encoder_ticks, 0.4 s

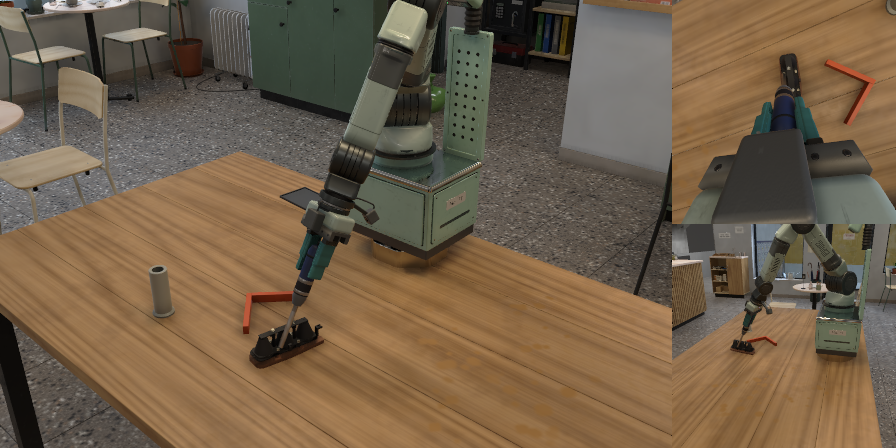R joints -48 37 -29 126 -13 0 51, 449 107 179, 44 -9 -89, -19 -98 1, 31. Camera 1294 985 883, -65 -62 -45, -69 73 -1
1500,2464,1720,3478,1902,2043,2627,31

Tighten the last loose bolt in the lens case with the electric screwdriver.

1488,2461,1717,3468,1906,2058,2629,0
